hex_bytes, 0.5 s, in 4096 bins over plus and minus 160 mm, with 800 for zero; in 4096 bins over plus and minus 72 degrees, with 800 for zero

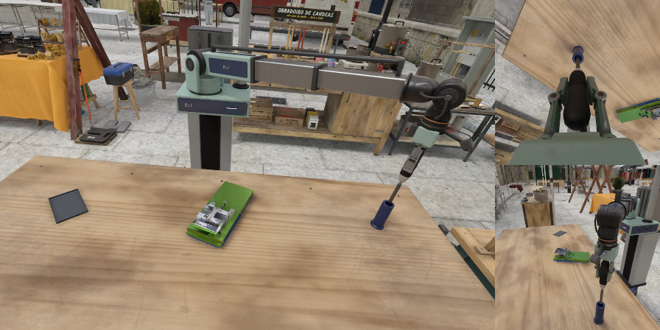R 547 407 643, 1 100 0, -73 1 -68, 32. Base. Camera 686, 4 57 82, 100 -8 0

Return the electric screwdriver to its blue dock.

7EA81CBF7800800800FFF800800800
